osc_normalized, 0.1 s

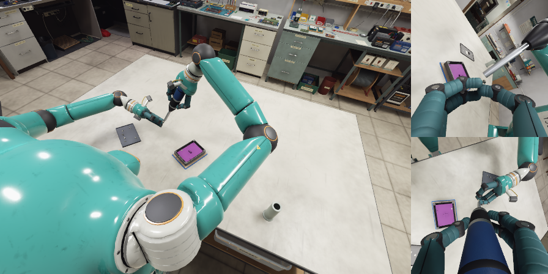R 484 -3 1067, 1 45 -89, 42 81 41, 27, tips 0 -23 145, 12 21 146, -12 21 146. L 474 64 921, -1 -96 -26, -61 -20 76, 0, tips 0 5 128, 12 -4 129, -12 -4 130. Base. Camera -33 -307 1530, 64 20 -74, 38 -92 8

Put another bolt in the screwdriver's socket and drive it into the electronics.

[-0.011, 0.010, 0.002, 0.000, 0.000, 0.000, 0.81, 0.000, 0.000, 0.000, 0.000, 0.000, 0.000, 0.000, 0.000, 0.000, 0.003, -0.001, 0.001, -0.087, 0.008, 0.006, 1.00, 0.000, 0.000, 0.000, 0.000, 0.000, 0.000, 0.000, 0.000, 0.000, 0.000, 0.000, 0.000]
